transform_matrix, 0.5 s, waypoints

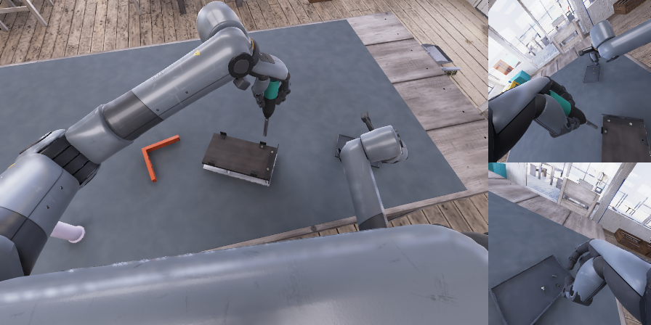R 414 -475 55, 23 -2 -97, -1 -100 2, 3, tips 17 32 108, 25 60 109, 6 43 75, -13 40 67. L 506 -123 252, -1 -1 -100, -26 97 -1, 25, tips 17 -26 123, 25 -67 124, 6 -68 124, -14 -61 121. Base. Camera 113 -8 691, 45 -6 -89, -12 -99 0
right matrix: 0.972 -0.006 0.234 0.414 -0.001 -1.000 -0.022 -0.475 0.234 0.021 -0.972 0.055; gripper: 0.003; thumb: 0.017 0.032 0.108; index: 0.025 0.060 0.109; middle: 0.006 0.043 0.075; ring: -0.013 0.040 0.067
left matrix: -0.966 -0.256 -0.014 0.506 -0.256 0.967 -0.011 -0.123 0.016 -0.007 -1.000 0.252; gripper: 0.025; thumb: 0.017 -0.026 0.123; index: 0.025 -0.067 0.124; middle: 0.006 -0.068 0.124; ring: -0.014 -0.061 0.121
base: 0.000 0.000 0.000

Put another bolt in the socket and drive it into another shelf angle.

right matrix: 0.970 -0.028 0.242 0.411 -0.026 -1.000 -0.011 -0.486 0.242 0.004 -0.970 0.027; gripper: 0.004; thumb: 0.017 0.031 0.108; ring: -0.013 0.040 0.066
left matrix: -0.966 -0.256 -0.014 0.505 -0.256 0.967 -0.012 -0.123 0.016 -0.008 -1.000 0.253; gripper: 0.010; thumb: 0.023 -0.065 0.107; index: 0.023 -0.043 0.115; middle: 0.005 -0.053 0.118
